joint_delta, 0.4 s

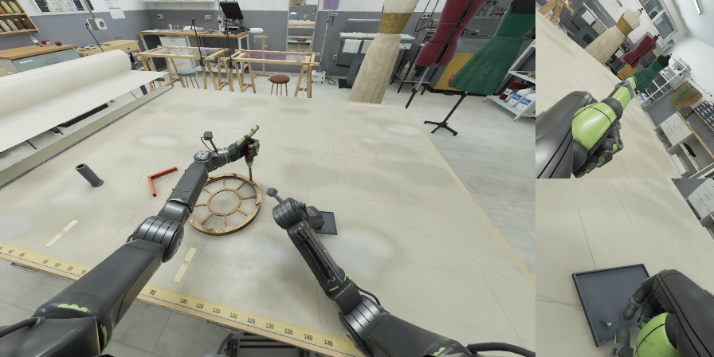R joints 18 2 -34 105 -30 -115 75, 435 -134 784, 1 -2 -100, 56 -83 2, 2, tips 18 35 106, 18 59 108, 6 43 74, -10 40 66, -21 39 59. L joints 51 8 -19 43 108 -55 -1, 658 12 972, -17 -98 -4, -98 18 -5, 0, tips 65 -95 79, 23 -33 64, 5 -30 64, -11 -30 65, -28 -45 76. Torso joints 394. Base. Head 0 45. Camera 102 0 1365, 71 0 -71, 0 -100 0

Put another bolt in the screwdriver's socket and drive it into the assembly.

R501500500499500500500499t500500500i500500500m500500500r500500500l500500500 L498497505486505495486500t499499500i500497497m500496494r500497494l500500498 B500500500
